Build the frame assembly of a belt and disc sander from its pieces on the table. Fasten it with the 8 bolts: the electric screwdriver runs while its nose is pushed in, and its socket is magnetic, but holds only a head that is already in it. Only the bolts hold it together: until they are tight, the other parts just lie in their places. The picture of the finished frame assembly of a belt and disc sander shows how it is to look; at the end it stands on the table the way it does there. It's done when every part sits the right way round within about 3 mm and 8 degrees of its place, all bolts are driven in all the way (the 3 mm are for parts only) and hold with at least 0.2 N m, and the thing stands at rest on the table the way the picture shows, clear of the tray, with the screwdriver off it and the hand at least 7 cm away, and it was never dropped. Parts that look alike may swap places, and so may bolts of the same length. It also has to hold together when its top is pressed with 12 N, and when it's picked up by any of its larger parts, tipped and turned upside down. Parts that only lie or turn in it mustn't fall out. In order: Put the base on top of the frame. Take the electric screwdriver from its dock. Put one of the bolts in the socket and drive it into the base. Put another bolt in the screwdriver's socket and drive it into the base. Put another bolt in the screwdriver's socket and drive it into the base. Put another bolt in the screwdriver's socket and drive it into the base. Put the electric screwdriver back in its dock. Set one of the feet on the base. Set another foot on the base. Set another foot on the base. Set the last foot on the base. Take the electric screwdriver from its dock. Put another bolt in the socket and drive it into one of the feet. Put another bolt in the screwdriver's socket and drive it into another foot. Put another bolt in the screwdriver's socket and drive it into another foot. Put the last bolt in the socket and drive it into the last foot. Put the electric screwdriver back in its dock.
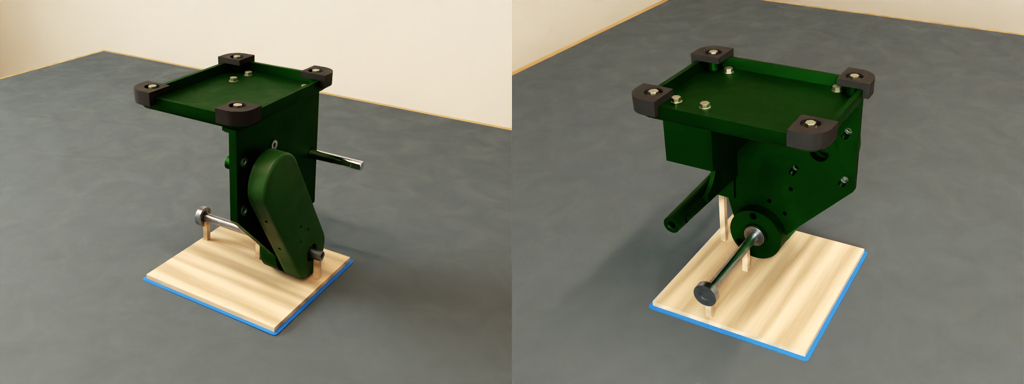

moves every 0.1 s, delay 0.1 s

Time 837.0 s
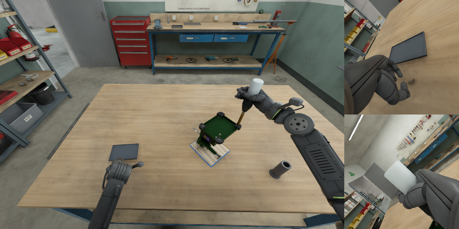C544 R559574358406500533533494594000t515543599i517545604m504535600r490540603l476556592e606603253 L438662322500600500561500420006t515474590i515447592m505464562r492466555l482467550e434631230

R491502499499500495500
R494502499
R497502499
hold
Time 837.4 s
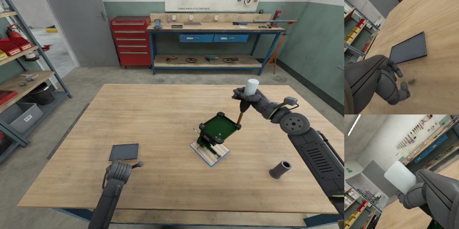C544 R556575358406506533533494594000t515543599i517545604m504535600r490540603l476556592e607601254 L438662322500600500561500420006t515474590i515447592m505464562r492466555l482467550e434631230

R499501498
R501500498500500500500
R502500499500500502500
R505499499500500503500
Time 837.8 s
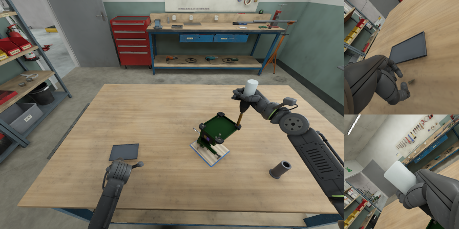C544 R556576358406506533533493594000t515543599i517545604m504535600r490540603l476556592e607601254 L438662322500600500561500420006t515474590i515447592m505464562r492466555l482467550e435631231

R507499499500500504500
R508498498501500505500
R509498497501500506500
hold
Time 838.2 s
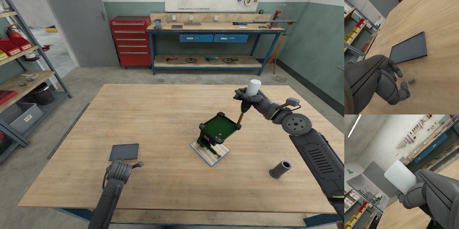C544 R559575358406501533533494594000t515543599i517545604m504535600r490540603l476556592e606603253 L438662323500600500561500420006t515474590i515447592m505464562r492466555l482467550e435631231

R503499498
hold
hold
hold
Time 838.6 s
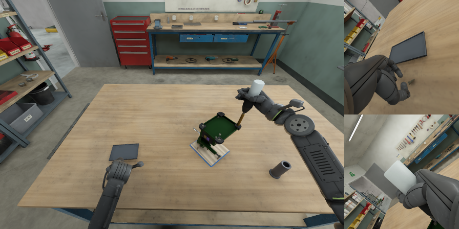C544 R560575358406499533533495594000t515543599i517545604m504535600r490540603l476556592e605604253 L438662323500600500561500420006t515474590i515447592m505464562r492466555l482467550e435631231

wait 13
R500500499
R500501499
hold
R499501499
R499501499
hold
R499502499
Rl499500500
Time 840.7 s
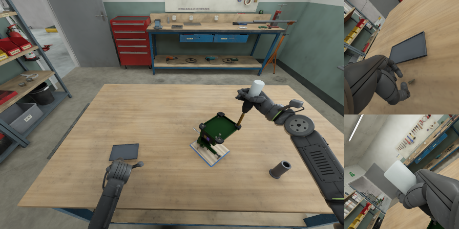C544 R561575358406499533533495594000t515543599i517545604m504535600r490540603l476556592e605604253 L438662323500600500561500420006t515474590i515447592m505464562r492466555l482467550e435631231

hold
hold
Rl501500500
R500502499l501499500
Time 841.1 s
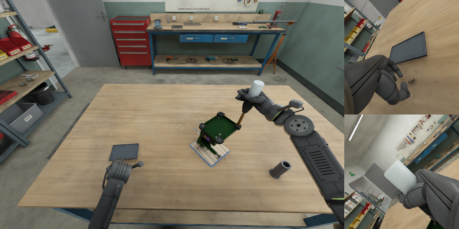C544 R561575358406499533533495594000t515543599i517545604m504535600r490540603l475556592e605604253 L438662323500600500561500420006t515474590i515447592m505464562r492466555l482467550e435631231

hold
Rl500500501
hold
Rl500499500
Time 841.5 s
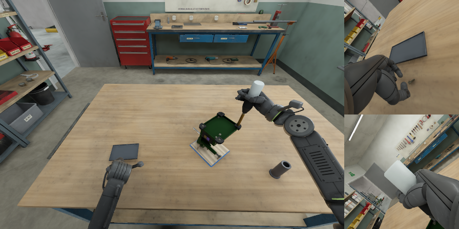C544 R561576358406499533533495594000t515543599i517545604m504535600r490540603l476557593e605604253 L438662323500600500561500420006t515474590i515447592m505464562r492466555l482467550e435631231

R499502500l500497499
hold
Rl500499500
Rl500501500
